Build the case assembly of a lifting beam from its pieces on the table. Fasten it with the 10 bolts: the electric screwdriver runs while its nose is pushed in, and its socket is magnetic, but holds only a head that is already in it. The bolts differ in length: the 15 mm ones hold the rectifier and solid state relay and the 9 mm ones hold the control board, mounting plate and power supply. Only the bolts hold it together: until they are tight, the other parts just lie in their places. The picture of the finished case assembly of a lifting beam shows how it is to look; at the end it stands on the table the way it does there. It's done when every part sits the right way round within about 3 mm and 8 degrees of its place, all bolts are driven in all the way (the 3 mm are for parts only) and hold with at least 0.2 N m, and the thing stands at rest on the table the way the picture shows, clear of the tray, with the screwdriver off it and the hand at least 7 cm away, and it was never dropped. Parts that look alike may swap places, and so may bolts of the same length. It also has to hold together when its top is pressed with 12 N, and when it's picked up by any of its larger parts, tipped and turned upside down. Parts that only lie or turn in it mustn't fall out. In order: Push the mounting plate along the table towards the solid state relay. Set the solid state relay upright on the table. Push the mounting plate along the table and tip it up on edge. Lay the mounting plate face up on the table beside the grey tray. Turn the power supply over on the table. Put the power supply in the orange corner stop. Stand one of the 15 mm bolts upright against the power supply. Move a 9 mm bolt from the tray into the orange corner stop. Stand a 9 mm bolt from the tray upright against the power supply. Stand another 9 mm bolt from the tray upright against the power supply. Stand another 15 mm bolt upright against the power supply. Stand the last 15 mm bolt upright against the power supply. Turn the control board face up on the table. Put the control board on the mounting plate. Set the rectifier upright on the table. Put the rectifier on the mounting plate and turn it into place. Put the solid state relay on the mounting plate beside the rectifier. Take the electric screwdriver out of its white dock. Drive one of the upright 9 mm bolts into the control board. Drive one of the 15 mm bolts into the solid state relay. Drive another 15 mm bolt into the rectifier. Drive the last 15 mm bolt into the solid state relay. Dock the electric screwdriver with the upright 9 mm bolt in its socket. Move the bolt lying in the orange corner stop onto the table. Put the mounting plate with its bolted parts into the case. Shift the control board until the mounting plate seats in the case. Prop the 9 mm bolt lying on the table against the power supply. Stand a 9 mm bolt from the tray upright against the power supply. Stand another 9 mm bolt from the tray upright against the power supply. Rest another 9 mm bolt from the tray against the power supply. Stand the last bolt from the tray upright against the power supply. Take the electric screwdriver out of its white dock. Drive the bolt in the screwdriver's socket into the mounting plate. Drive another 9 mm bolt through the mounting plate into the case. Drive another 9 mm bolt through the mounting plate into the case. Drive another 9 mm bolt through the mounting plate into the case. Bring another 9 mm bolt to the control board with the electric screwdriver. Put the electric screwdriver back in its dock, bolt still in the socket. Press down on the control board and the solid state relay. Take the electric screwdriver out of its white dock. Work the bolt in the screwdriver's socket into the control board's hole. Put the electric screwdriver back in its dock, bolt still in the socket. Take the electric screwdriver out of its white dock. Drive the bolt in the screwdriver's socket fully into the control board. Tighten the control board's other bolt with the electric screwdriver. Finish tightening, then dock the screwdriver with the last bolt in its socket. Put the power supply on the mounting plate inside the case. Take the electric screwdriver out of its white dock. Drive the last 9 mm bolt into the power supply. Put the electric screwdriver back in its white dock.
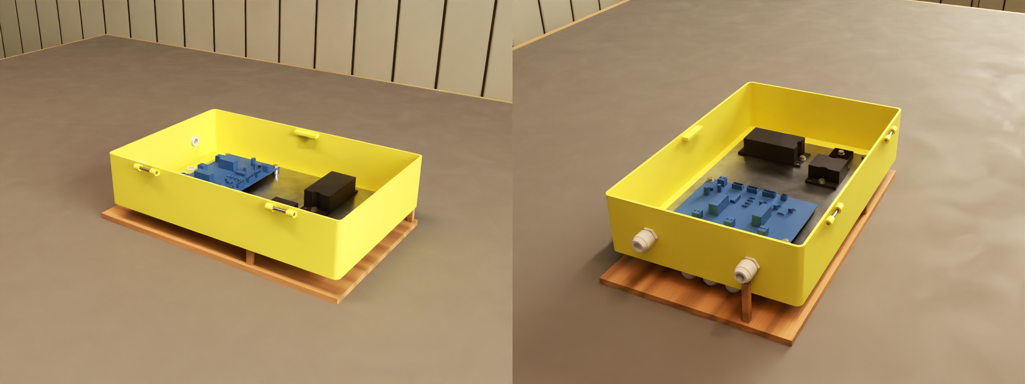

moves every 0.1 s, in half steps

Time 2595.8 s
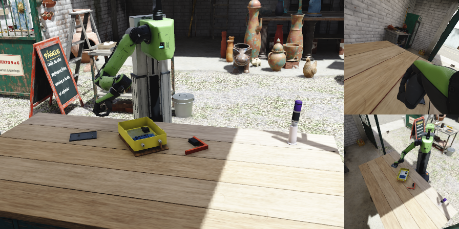C521 R407668680493595470400492495000t518541606i519554607m506544566r490542559e394638759

R537494485501488493500 B500500561
R536496487499490494500 B500500569
R533496491499490494500 B500500574
R531498494500490496500 B500500579
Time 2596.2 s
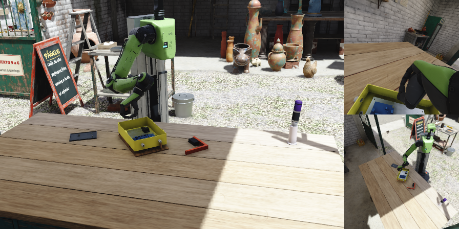C521 R447667670506596471405496468000t518541606i519554607m506544566r490542559e414640745

R525498497500492496500 B500500582
R519498498500496496500 B500500584
R513498500501496497500 B500500584
B500500582
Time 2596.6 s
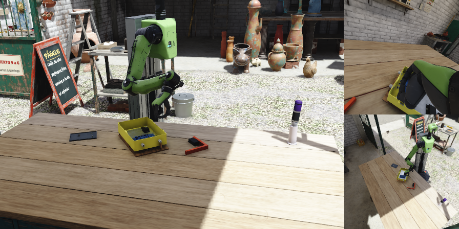C521 R490667669516596475418498443000t518541606i519554607m506544566r490542559e439641734

R498500501500500500500 B500500579
R491500500498504501500 B500500574
R486500498499504503500 B500500567
R480502496497506504500t500502499 B500500559
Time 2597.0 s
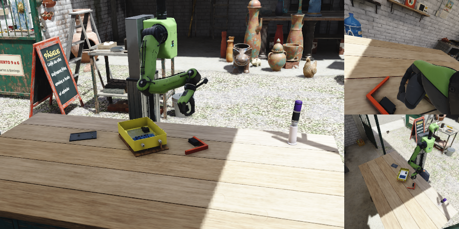C521 R522667676519596477430497429000t518541606i519554607m506544566r490542559e460641730

R472502493497508504500 B500500550
R469502490495510504500 B500500541
R465502488495510504500 B500500531
R463506487495512504500 B500500519
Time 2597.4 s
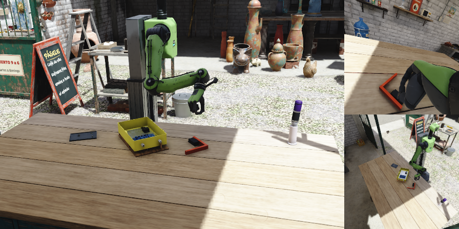C521 R532668680517595475433493426000t518541606i519554607m506544566r490542559e470639728

R460506486494514505500 B500500508
R460504486494512505500
R468504489495510504500
R479502492497506504500
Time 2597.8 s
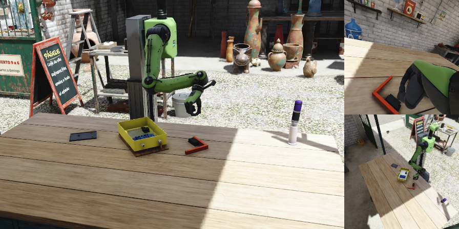C521 R526668677512595470428488432000t518541606i519554607m506544566r490542559e468637726

R489502496499504503500
hold
hold
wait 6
R500508500503502501500
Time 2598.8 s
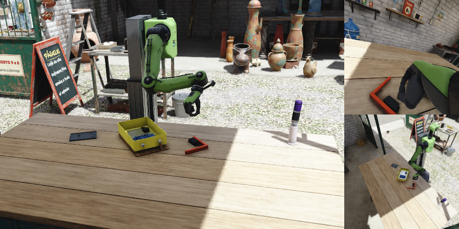C521 R525669677511595470427487433000t518541606i519554607m506544566r490542559e467637726

R497524499508506503500
R497540499513510505500
R500552500519514507500
R502558499521518508500
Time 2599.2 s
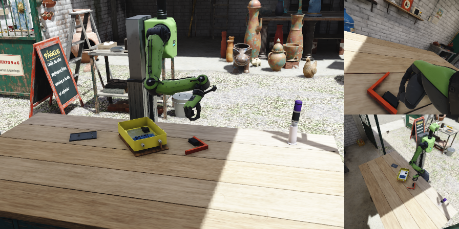C521 R525676677506597478423490437000t518541606i519554607m506544566r490542559e471640728

R500560500522520509500
R500554500522520509500
R500546500519518508500
R502540499516514506500
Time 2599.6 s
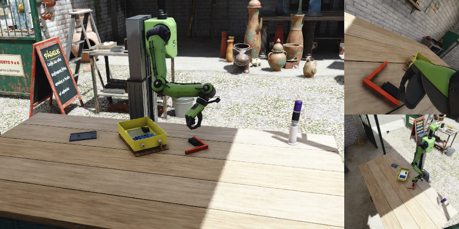C521 R524688677497600493416494447000t518541605i519554607m506544566r490542559e482642731

R500540500510510502500t501502500
R500538500506506499500
R498532501
R500524500
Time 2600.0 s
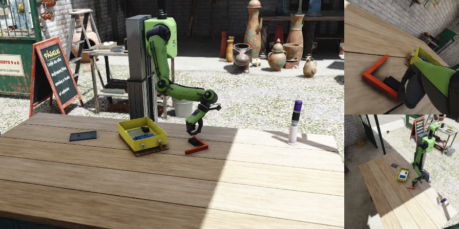C521 R524696677496600499413496451000t518541606i519554607m506544566r490542559e487643732

R499520503
R501514502499500498500
hold
hold
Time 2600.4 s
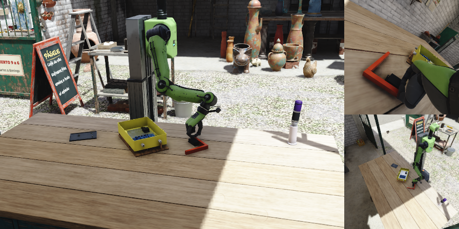C521 R524699678498600499413497451000t518541606i519554607m506544566r490542559e487643733

R500500500
hold
hold
hold
hold
hold
hold
hold
hold
hold
hold
hold
Rt500501499
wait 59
R502502499
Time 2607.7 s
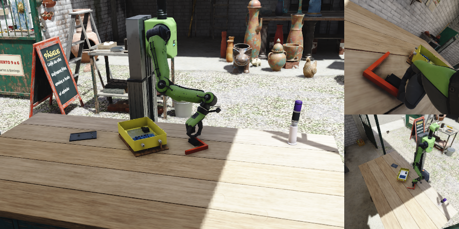C521 R524699677498600499413497451000t518540606i520553607m506544566r490542559e486643733

R504504500502500499500
R505506502
R503506501
R500506500
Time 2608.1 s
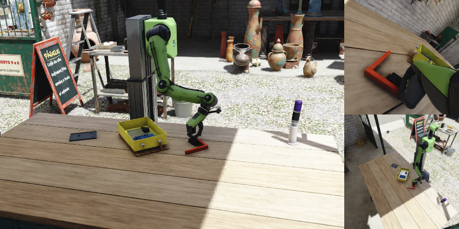C521 R525700678498600500413498451000t518540606i520553607m506544566r490542559e487643733

R500506500
hold
R501502502500500500500
hold
